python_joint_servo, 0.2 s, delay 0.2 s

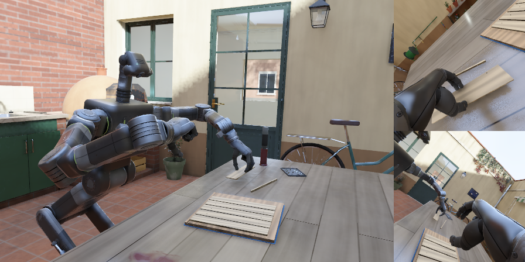R joints 73 52 -36 72 143 -88 -65, 516 -255 1031, 0 71 -71, 0 71 71, 51, tips 15 14 124, 24 80 125, 6 79 125, -10 40 66, -22 39 59. L joints 107 70 -105 115 59 -57 55, 518 309 826, 0 0 -100, -100 2 0, 34, tips 14 -23 124, 23 -70 125, 6 -73 125, -10 -43 56, -22 -42 51. Torso joints 183. Base. Camera 952 -1019 1198, -45 88 -14, 89 46 3
right.servo_j([1.282, 0.915, -0.620, 1.252, 2.498, -1.542, -1.130])
right.gripper.move(0.051)
right.move_thumb(0.015, 0.014, 0.124)
right.move_index(0.024, 0.080, 0.125)
right.move_middle(0.006, 0.079, 0.125)
right.move_ring(-0.010, 0.040, 0.066)
right.move_little(-0.022, 0.039, 0.059)
left.servo_j([1.870, 1.218, -1.835, 2.010, 1.035, -0.995, 0.954])
left.gripper.move(0.034)
left.move_thumb(0.014, -0.023, 0.124)
left.move_index(0.023, -0.070, 0.125)
left.move_middle(0.006, -0.073, 0.125)
left.move_ring(-0.010, -0.043, 0.056)
left.move_little(-0.022, -0.042, 0.051)
torso.move(0.183)
base.move(0.000, 0.000, 0.000)

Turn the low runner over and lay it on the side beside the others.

right.servo_j([1.286, 0.916, -0.619, 1.253, 2.499, -1.542, -1.127])
right.move_middle(0.006, 0.080, 0.125)
right.move_little(-0.021, 0.039, 0.059)
left.servo_j([1.890, 1.163, -1.848, 1.886, 0.954, -1.215, 1.325])
left.gripper.move(0.019)
left.move_thumb(0.016, -0.037, 0.121)
left.move_index(0.023, -0.064, 0.124)
left.move_middle(0.007, -0.065, 0.123)
torso.move(0.181)
